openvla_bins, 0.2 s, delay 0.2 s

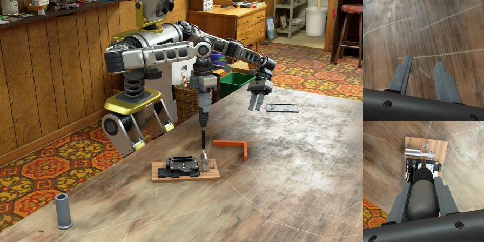R 77 -49 1698, 3 92 38, 39 34 -85, 32. L 319 -58 2151, -29 94 -18, -54 -1 84, 34. Base. Camera 853, -2 -92 -38

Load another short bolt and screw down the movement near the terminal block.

121 140 115 129 144 134 0 147 118 154 148 150 114 80 128 128 128
